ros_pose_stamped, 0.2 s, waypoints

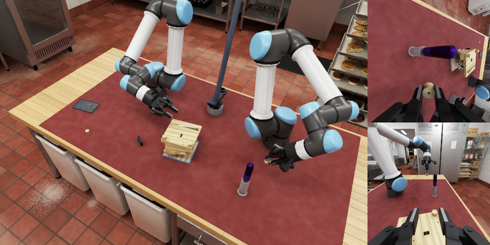R 414 -62 269, 0 97 -26, 100 0 -1, 40. L 396 451 221, 0 -60 -80, 0 -80 60, 21. Camera 1221 484 1143, -62 -36 -70, -52 86 2
right_pose: {position: {x: 0.4136, y: -0.0620, z: 0.2692}, orientation: {x: -0.563, y: -0.560, z: -0.427, w: 0.432}}
right_gripper: {position: 0.0397}
left_pose: {position: {x: 0.3965, y: 0.4508, z: 0.2211}, orientation: {x: 0.949, y: -0.003, z: 0.000, w: 0.314}}
left_gripper: {position: 0.0212}

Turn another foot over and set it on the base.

right_pose: {position: {x: 0.4137, y: -0.0618, z: 0.2690}, orientation: {x: -0.563, y: -0.560, z: -0.426, w: 0.433}}
right_gripper: {position: 0.0403}
left_pose: {position: {x: 0.3997, y: 0.4008, z: 0.2267}, orientation: {x: 0.930, y: -0.002, z: 0.001, w: 0.366}}
left_gripper: {position: 0.0087}
